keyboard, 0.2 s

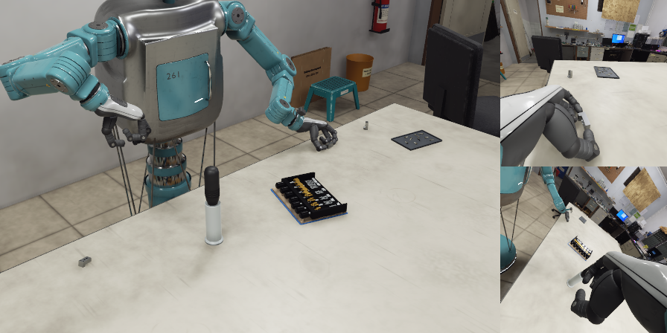R -275 554 1104, 0 100 0, 93 0 36, 6, tips 18 32 106, 18 63 108, 6 43 74. L 274 824 1638, 53 71 -47, -67 0 -74, 23, tips 16 -21 106, 17 -73 108, 6 -44 75. Base. Camera 823, 0 48 88, 100 0 0

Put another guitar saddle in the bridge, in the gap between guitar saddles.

L> f1 w1 x1 thumb 1 -3 0 index 0 2 0
